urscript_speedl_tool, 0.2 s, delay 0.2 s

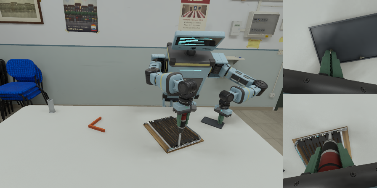R 231 474 749, 0 100 1, -91 0 -40, 37. L 595 639 1031, 0 100 0, -46 -1 89, 2. Base. Camera 654, 1 38 92, 100 -2 0

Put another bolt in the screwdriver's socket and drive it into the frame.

speedl(in_tool([-0.001, 0.001, 0.003, 0.00, 0.00, 0.00]), a=5) # right
rq_move(193) # right
speedl(in_tool([0.000, 0.000, 0.000, 0.00, 0.00, 0.00]), a=5) # left
rq_move(247) # left
set_base([0.000, 0.000, 0.00])
